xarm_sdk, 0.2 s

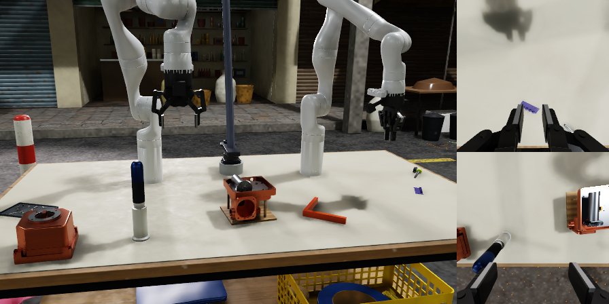R 494 -227 307, 0 0 -100, 0 100 0, 85. L 323 511 218, -2 6 -100, -100 -2 2, 24. Camera 1592 -265 513, -96 15 -25, 16 99 0
right.set_servo_cartesian([493.7, -227.5, 307.4, 180.0, -0.1, -179.9])
right.set_gripper_position(849)
left.set_servo_cartesian([323.0, 510.8, 218.4, 178.8, 3.3, -88.8])
left.set_gripper_position(244)

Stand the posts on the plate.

right.set_servo_cartesian([493.6, -227.6, 307.4, 180.0, -0.1, -180.0])
left.set_servo_cartesian([295.9, 556.7, 209.7, 178.9, 3.7, -80.8])
left.set_gripper_position(202)
